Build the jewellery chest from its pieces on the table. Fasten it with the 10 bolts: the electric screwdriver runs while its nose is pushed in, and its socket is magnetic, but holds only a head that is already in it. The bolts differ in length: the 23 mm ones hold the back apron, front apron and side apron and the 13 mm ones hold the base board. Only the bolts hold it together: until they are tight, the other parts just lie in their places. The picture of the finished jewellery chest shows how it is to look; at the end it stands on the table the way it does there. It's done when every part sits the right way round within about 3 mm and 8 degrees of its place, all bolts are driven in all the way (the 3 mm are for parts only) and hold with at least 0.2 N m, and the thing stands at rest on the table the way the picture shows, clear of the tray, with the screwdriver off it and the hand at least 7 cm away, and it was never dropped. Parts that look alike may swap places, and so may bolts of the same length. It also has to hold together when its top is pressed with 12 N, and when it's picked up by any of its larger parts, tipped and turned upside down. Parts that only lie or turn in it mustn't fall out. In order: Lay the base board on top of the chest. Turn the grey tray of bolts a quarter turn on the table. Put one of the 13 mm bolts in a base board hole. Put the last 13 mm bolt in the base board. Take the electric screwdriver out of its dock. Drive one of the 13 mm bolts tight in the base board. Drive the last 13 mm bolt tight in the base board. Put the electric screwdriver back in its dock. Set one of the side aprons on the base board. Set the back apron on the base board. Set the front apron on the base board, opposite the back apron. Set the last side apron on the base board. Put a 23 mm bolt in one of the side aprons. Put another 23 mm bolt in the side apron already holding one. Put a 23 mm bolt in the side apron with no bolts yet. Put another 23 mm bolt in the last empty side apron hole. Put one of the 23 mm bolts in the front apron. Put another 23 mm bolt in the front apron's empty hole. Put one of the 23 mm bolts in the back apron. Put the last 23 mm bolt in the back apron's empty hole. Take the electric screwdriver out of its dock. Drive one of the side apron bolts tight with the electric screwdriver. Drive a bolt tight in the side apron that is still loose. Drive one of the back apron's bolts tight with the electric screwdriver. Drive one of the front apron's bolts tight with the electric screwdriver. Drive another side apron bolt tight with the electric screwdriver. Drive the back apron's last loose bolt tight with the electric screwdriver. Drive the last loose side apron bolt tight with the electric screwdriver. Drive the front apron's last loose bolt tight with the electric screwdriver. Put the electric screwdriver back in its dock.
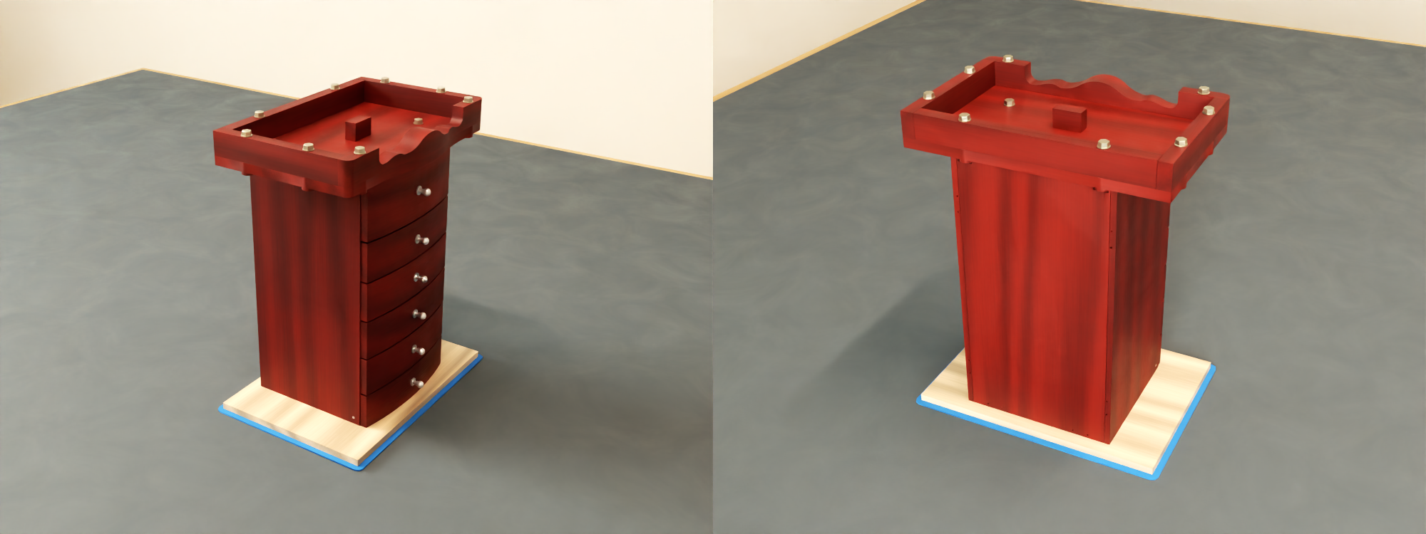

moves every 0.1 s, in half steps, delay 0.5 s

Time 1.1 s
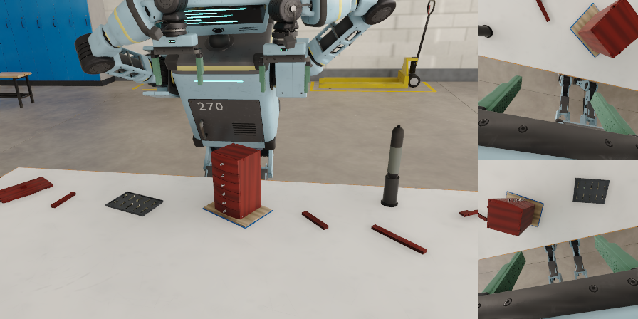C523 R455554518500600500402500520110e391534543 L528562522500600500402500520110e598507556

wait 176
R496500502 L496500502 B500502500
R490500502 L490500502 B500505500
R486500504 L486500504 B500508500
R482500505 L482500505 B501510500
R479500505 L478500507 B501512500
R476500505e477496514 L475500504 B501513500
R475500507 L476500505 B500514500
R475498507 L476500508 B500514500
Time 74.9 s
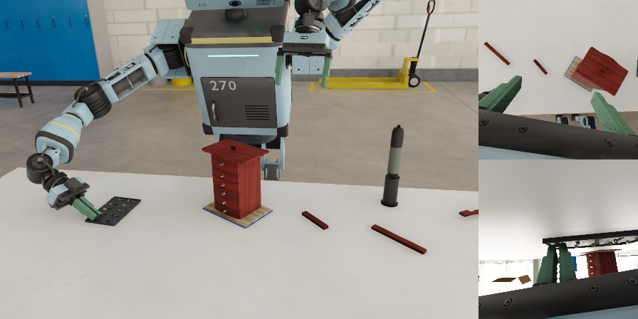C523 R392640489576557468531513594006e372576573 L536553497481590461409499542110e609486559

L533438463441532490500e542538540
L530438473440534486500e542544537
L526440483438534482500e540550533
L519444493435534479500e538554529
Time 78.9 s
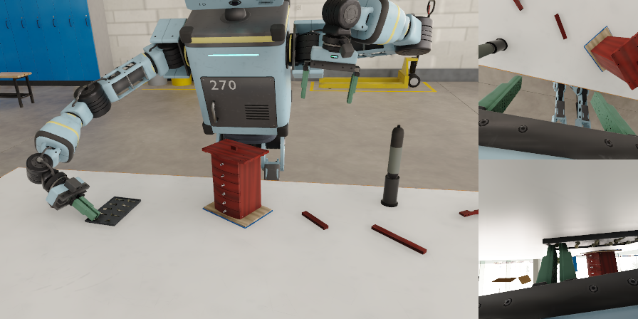C523 R391640489576557468531513594006e372575573 L554566502491599505401490514110e623530539

hold
hold
hold
hold
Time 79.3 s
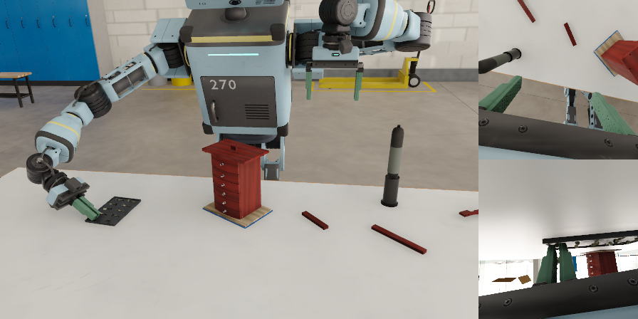C523 R391640489576557468531513594006e372575573 L557564500499600500402499519110e621527539

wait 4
R501500501 L501502499
R501488501 L501514499
R501472501 L504528498
R511456499503502503500 L510544498
R526452504507502507500 L513552498
R544450508514504515500 L513546498
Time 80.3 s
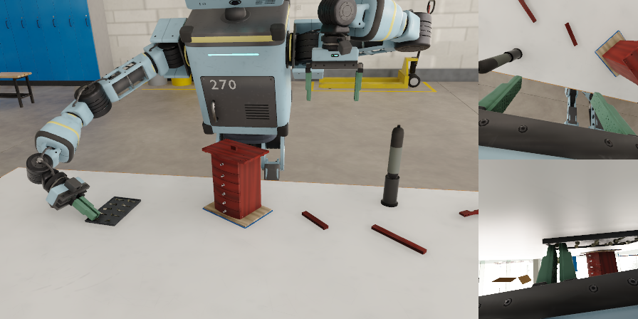C523 R391640489576557468531513594006e372575573 L557564500500600500402500519110e621527538

R559448510518506522500 L507534498
R567446515520506526500 L504518498
R569446522523506526500
R575446522523508526500
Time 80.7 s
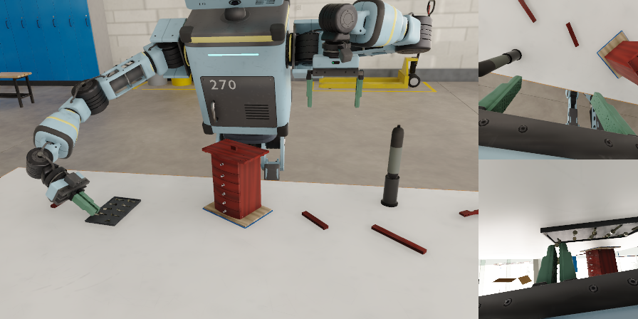C523 R393635490575558468531512594006e368572575 L558570499500600500402500519110e622530539

R580450521521508527500
R580452518520508526500
R576452514520510526500e528440448
R577450513521510527500 Le501496501
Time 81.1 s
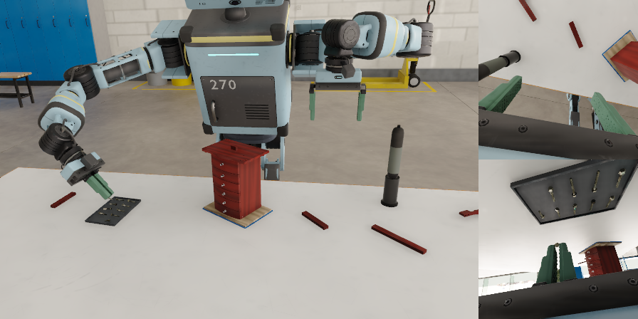C523 R405624492563573474533505594006e362559579 L560578499500600500402500519110e624533541

R577448513520510529500
R580448513518510527500
R585458520518510527500
R584452517516510528500
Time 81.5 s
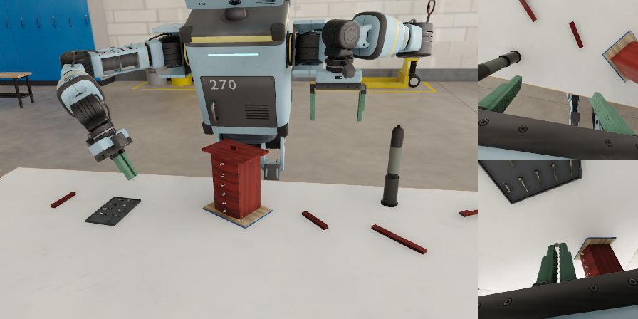C523 R422612497546587483539498592006e364547574 L560578499500600500402500519110e624533541

R582456520516510528500
R583462518516510528500
R589466515516510530500
R587468514516510530500
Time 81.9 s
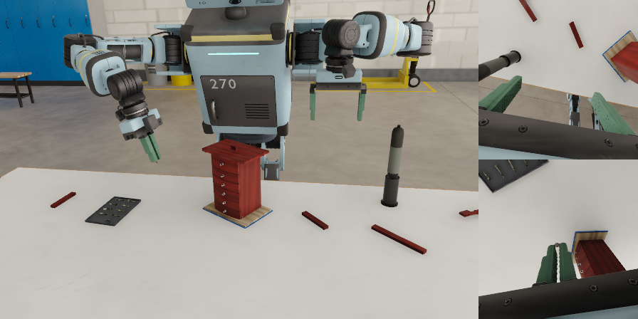C523 R439601500525597494547493588006e375533560 L560578499500600500402500519110e624533541

R584470514513510530500
R584480517511510529500
R585490520510510528500e627494482
R569506516508508521500
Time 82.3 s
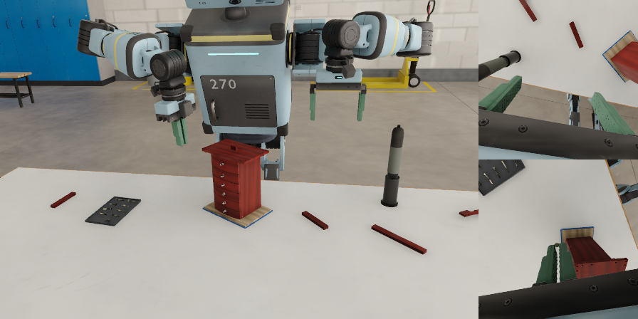C523 R458592504504600504555494584006e395523547 L560578499500600500402500519110e624533541

R551518509505504515500
R527524503503502508500
R507528501
R499520499
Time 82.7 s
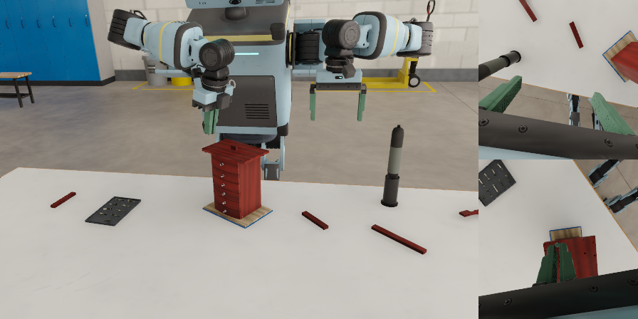C523 R477585508481597516562499579006e422518538 L560578499500600500402500519110e624533541

hold
R500500500
hold
hold
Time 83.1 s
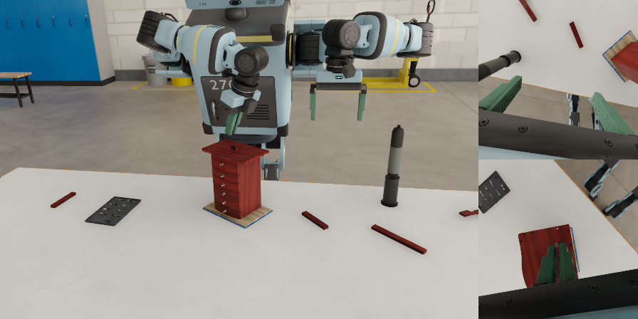C523 R489588510470593521565504576006e440521536 L560578499500600500402500519110e624533541

hold
hold
hold
hold
R500502500
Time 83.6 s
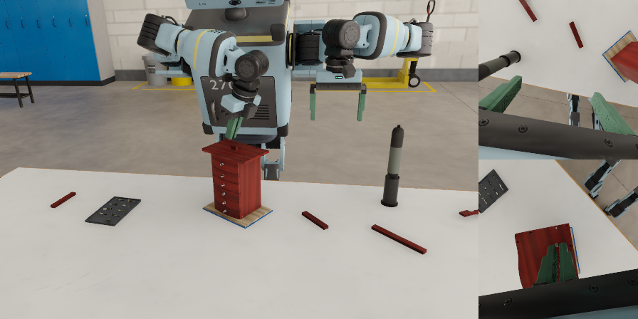C523 R489591510470593521565504576006e440522536 L560578499500600500402500519110e624533541

R501506501
R501510501
R500510500
R499508499
R499506499
R500504500
R500504500
R503504500
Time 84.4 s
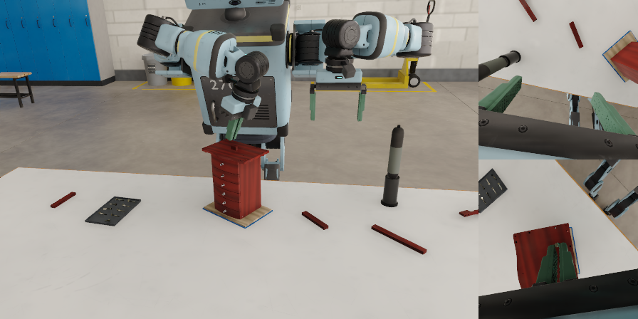C523 R489592510470593521565504576006e440523536 L560578499500600500402500519110e624533541

R501502501
R497500503
hold
R497500500
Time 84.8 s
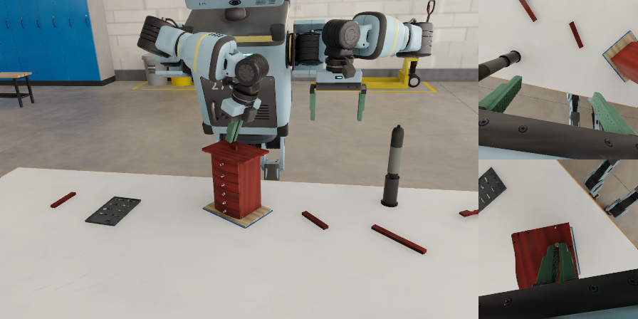C523 R489593510470593521565504576006e440523536 L560578499500600500402500519110e624533541

R499500499
R503500497
hold
R500500500
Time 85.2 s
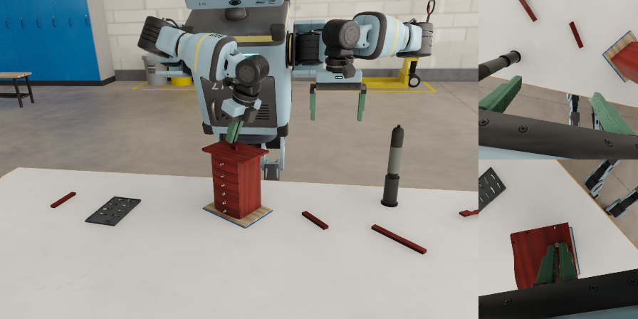C523 R489594510470593521565504576006e440524536 L560578499500600500402500519110e624533541

R499500501
hold
hold
R500502500
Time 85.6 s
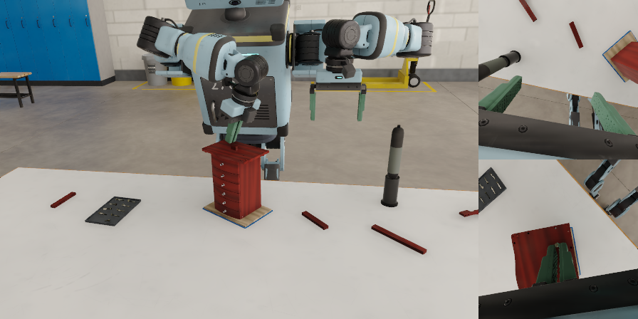C523 R488594510470593521565504576006e440524536 L560578499500600500402500519110e624533541

hold
hold
hold
hold
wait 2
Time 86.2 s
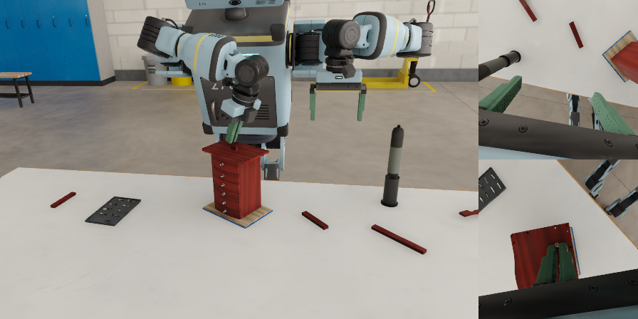C523 R489594510470593521565504576006e440524536 L560578499500600500402500519110e624533541

hold
hold
hold
R501502501
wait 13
R500502500
R500502500500500500514
R500502500500500500509
hold
R501488499
R501472499
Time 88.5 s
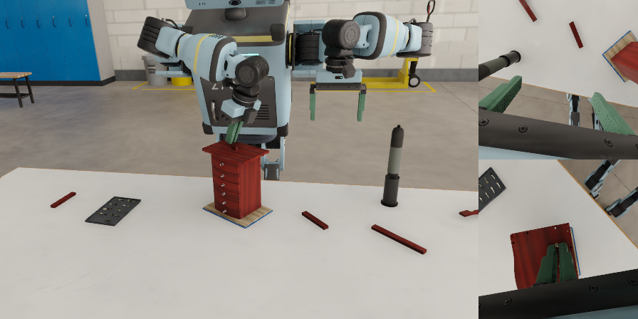C523 R489594510470593521565504576006e440524536 L560578499500600500402500519110e624533541

R503464497
R503462497500502500500
R494464495499508504500
R478468491495516509504
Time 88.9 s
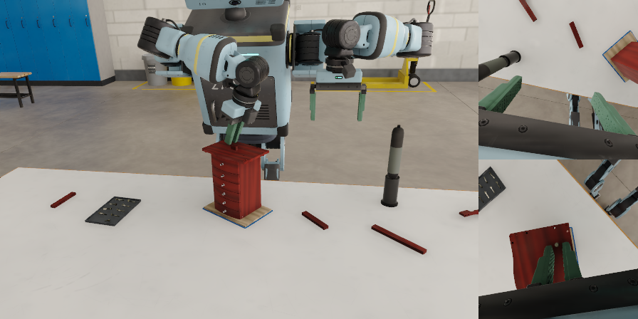C523 R489595510470593521565504576015e440524535 L560578499500600500402500519110e624533541

R460476488488526513500
R445486486484536518497e481472510
R435498485481542521500 Le500496500
R430506485479546524500
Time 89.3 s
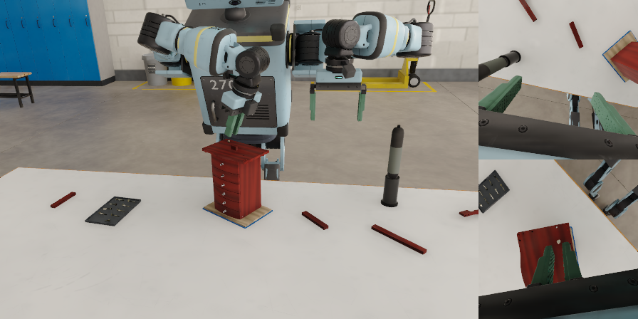C523 R489587510470593521565504576015e440521536 L560578499500600500402500519110e624533541

R430512482476546524500
R430528485477544522500
R433526482474544523500
R432528479471544523504
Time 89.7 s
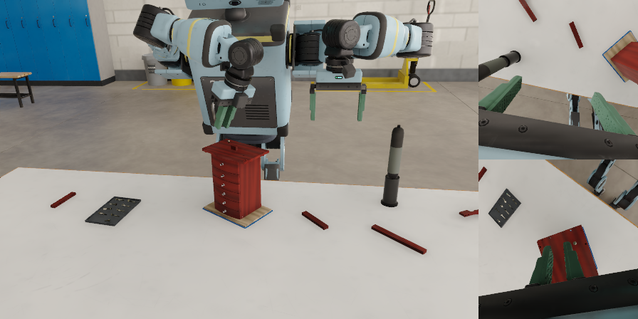C523 R481582507465592520578516561016e438515538 L560578499500600500402500519110e624534540

R435530482470542521500
R437532483470542521500
R437534483470542521500e483518495
R434534481468542520500e471528493
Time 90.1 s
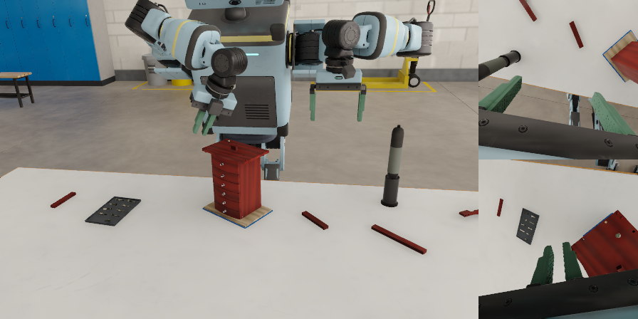C523 R466585504456588518588539526016e433512539 L560578499500600500402500519110e624533541

R434534481467540519500e471532493
R437536481466540520500e471534493 Le500498500
R440538486466538520500e473540492
R440528483463538520500e474532496
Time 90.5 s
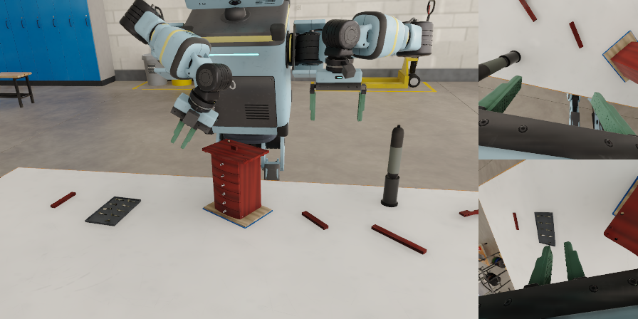C523 R451592499447583515582555486020e429513539 L560578499500600500402500519110e624533541

R442550493466538520500 Le500500500
R444538487461536519500e476540497
R443538486459534519500
R438552488461536519504e473560497
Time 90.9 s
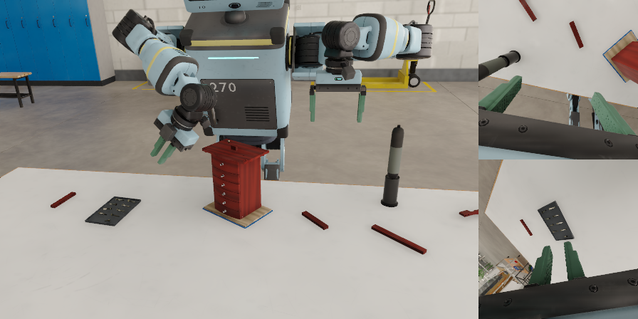C523 R436601495439578514563558449020e423521537 L560578499500600501402500519110e624534540

R444544482460534518500
R449544481457532518500e489554501
R451542483457532518500
R453552487458530516500e492564503
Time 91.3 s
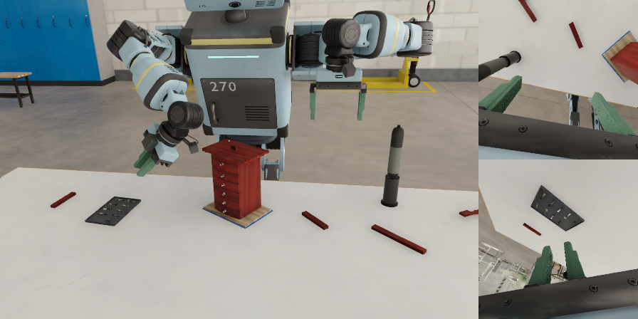C523 R423608492431572510536546419020e418528536 L560577499500600500402500519110e624532541

R460554491463524515500
R467548492468520512503e492562506
R481540494479512508500
R493536502492504503495
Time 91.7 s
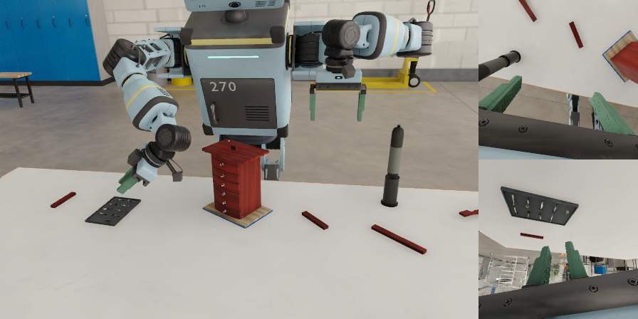C523 R411618488424565508507520402024e414540536 L560577499500600500402500519110e624532541

R500520500
hold
hold
hold
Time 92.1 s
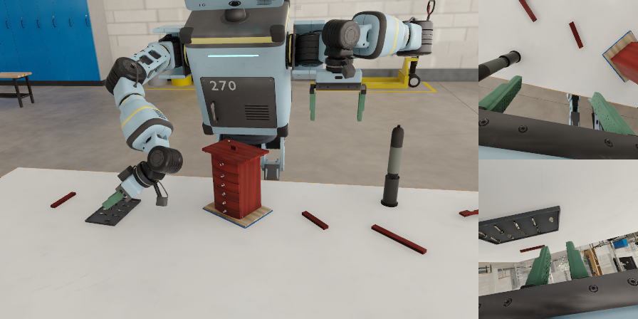C523 R402629485419558507486491401027e413554537 L560578499500600500402500519110e624532541

hold
hold
hold
hold
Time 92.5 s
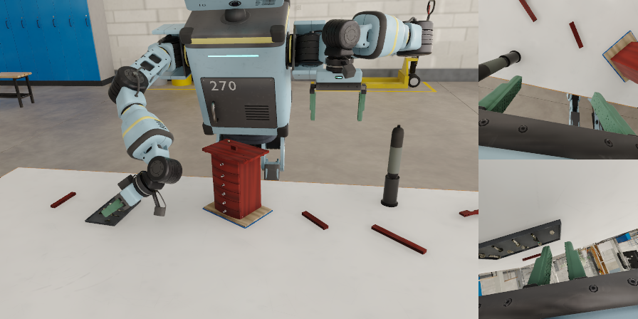C523 R401634486418557506484487402022e414558537 L560578499500600500402500519110e624532541

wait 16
R499504501500502500493
R493518502500506500500
R492526503500506500497
R494520503500504500500
R497510500
R499506499500502500500
R500506500
R500508500
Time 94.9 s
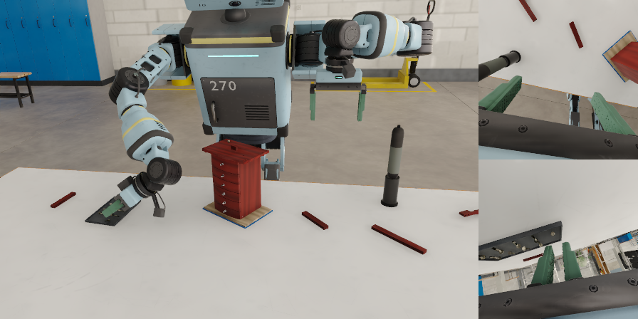C523 R400636486419558508482488402015e414560537 L560578499500600500402500519110e624532541

R500506500
hold
R500502500500500500486
hold
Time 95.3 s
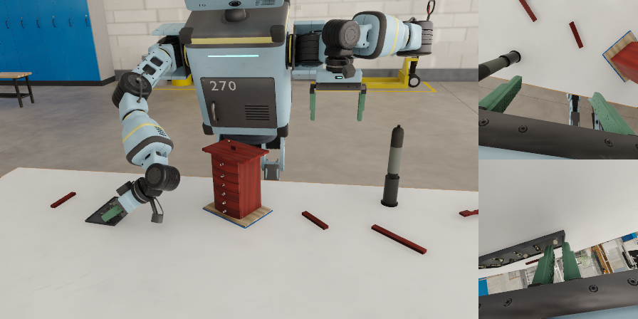C523 R399639486419557510480488403014e416563537 L560578499500600500402500519110e624532541

hold
hold
hold
hold
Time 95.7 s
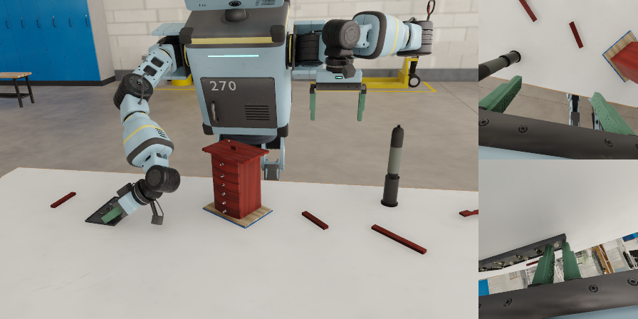C523 R399640486419557510480488403014e416564538 L560578499500600500402500519110e624532541

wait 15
R501498501
R501484501
R506468500500500497500
R516458501501498493500
R531454501503498484500
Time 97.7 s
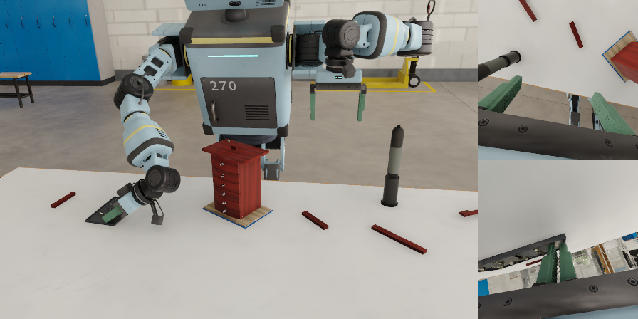C523 R399640486418557510480487403006e416564538 L560578499500600500402500519110e624532541

R552448499501498474500
R568444496503496467500
R575444495504494466500
R579444496502494464500
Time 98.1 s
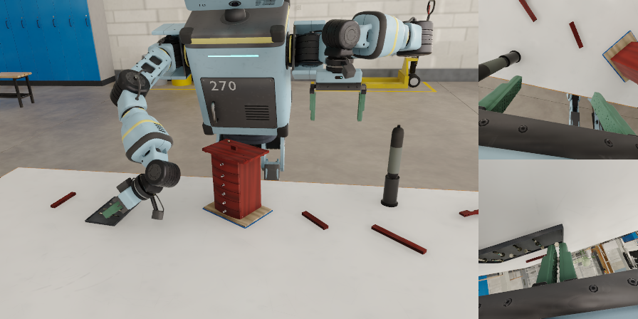C523 R400635486420559509480488403006e415561537 L560578499500600500402500519110e624532541

R581446500502494464500
R585446501502494464500
R588448501501494466500
R588448501500492465500
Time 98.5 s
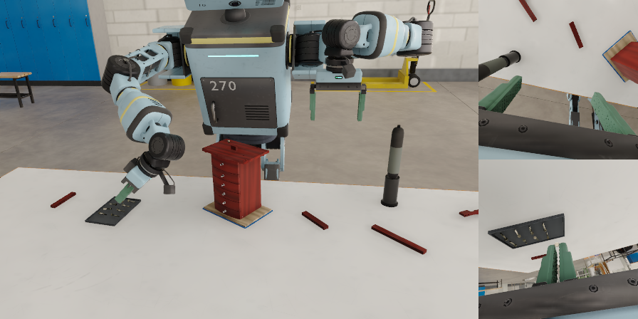C523 R413623486433574508481494402006e409550537 L560578499500600500402500519110e624532541

R588446501500492465500
R588446501500494465500
R589450500500492465500
R592452499498492463500
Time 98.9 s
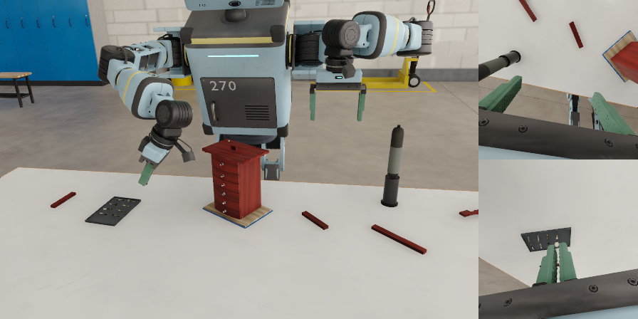C523 R431611486454589506485500401006e407542538 L560578499500600500402500519110e624532541

R595452499497492465500
R598454499497492465500
R599458498497492465500
R598466496497492465500
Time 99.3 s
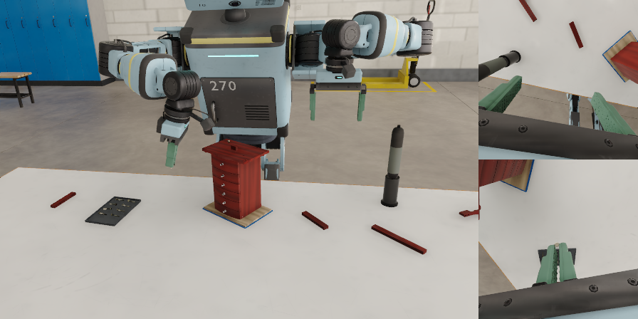C523 R451599486479598504491502400006e407538538 L560578499500600500402500519110e624532541

R595478499495492466500
R587492503494492471500
R565510502496494478500
R541524499498498485500
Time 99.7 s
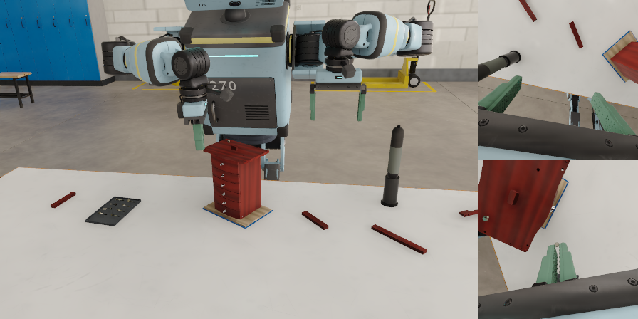C523 R472589486506600502498502400006e411536537 L560578499500600500402500519110e624532541

R517530499
R504524501
R499512501
hold
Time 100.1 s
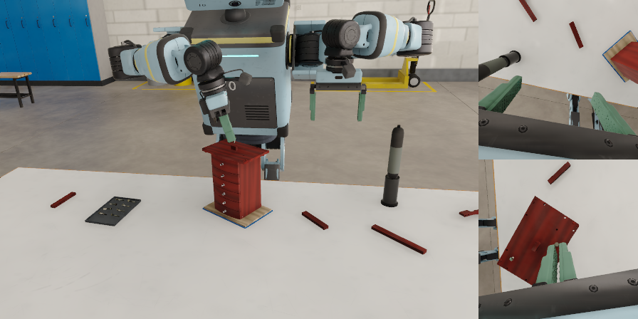C523 R492585486529596499505498400006e416539535 L560578499500600500402500519110e624532541

hold
hold
hold
hold
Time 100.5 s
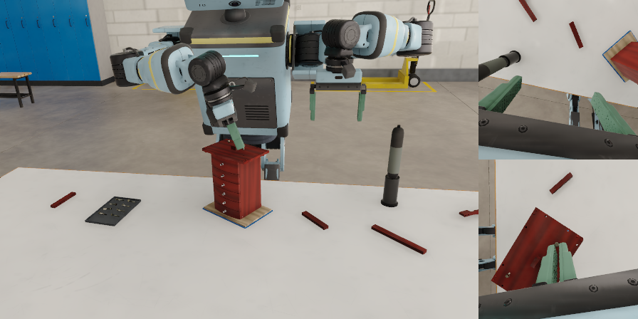C523 R496590486534594499505497400006e417544535 L560578499500600500402500519110e624532541

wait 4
R501504499
R501510499
R500512497
R500512497
R501510499
hold
R500504500
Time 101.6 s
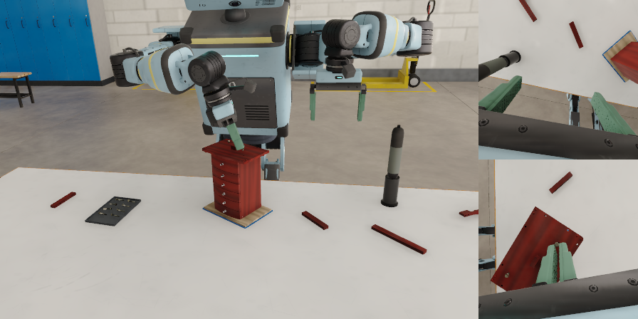C523 R496590486533594499505497400006e417544535 L560578499500600500402500519110e624532541

hold
R499502499
hold
R501502499
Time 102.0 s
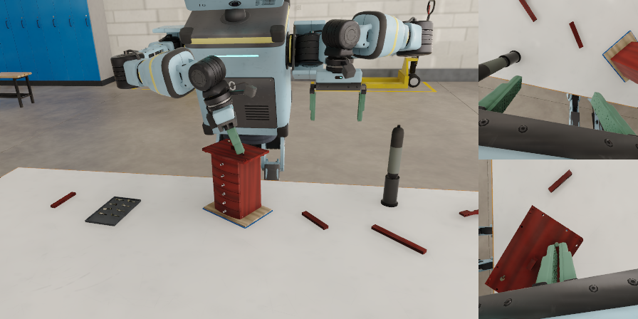C523 R496593485533594499505497400006e418546535 L560578499500600500402500519110e624532541

R503502500
hold
R501502501
R499500501
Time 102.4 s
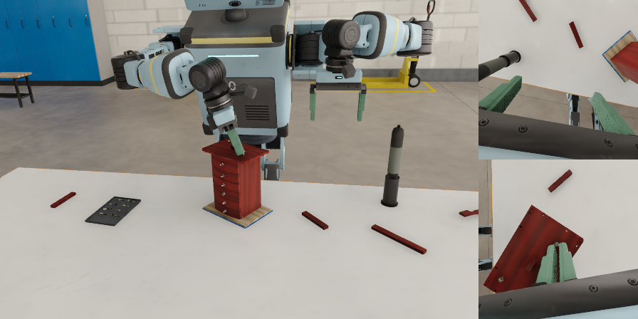C523 R496594485533594499505497400006e418546535 L560578499500600500402500519110e624532541

hold
hold
R501500501
hold
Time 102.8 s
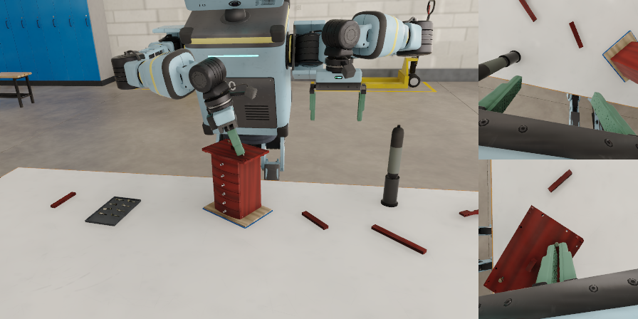C523 R496594485533594499505497400006e418546535 L560578499500600500402500519110e624532541

R503502500500498500500
hold
R500500500
hold
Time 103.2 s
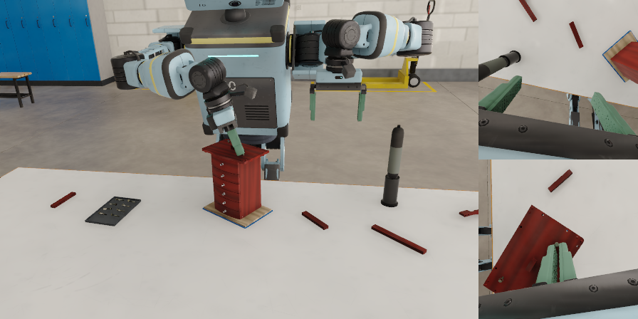C523 R496594486533594499505497400006e418546535 L560578499500600500402500519110e624532541

hold
hold
hold
hold
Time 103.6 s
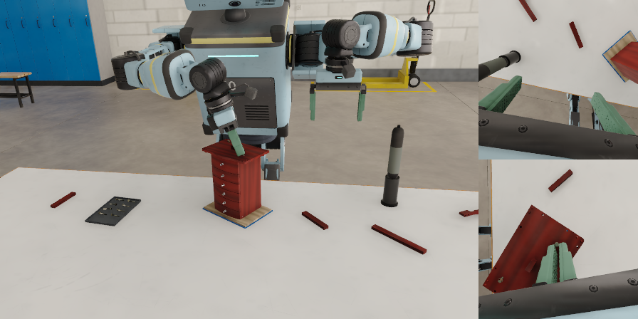C523 R496594486533594499506497400006e418546535 L560578499500600500402500519110e624532541

hold
hold
hold
hold
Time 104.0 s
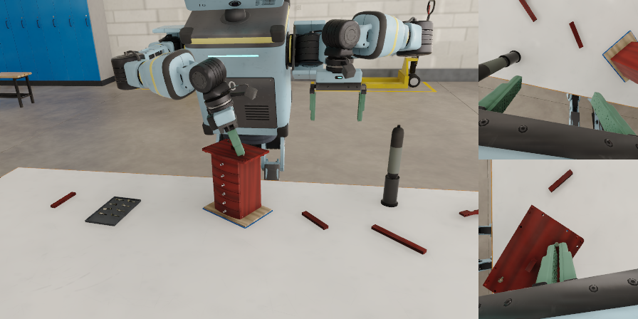C523 R496594486533594499506497400006e418546535 L560578499500600500402500519110e624532541

hold
hold
hold
hold
